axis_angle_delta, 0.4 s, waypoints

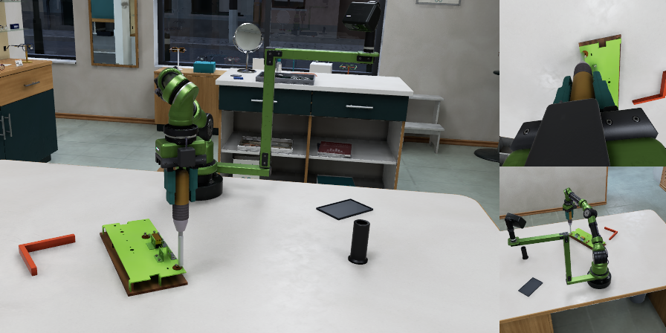R 556 88 202, 0 0 -100, 53 -85 0, 35. Camera 1586 345 612, -95 -10 -31, -12 99 4

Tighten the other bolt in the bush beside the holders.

position: 0.0 0.1 -0.7; rotation: 0.56 0.22 -0.79 0.1; gripper: 0.0
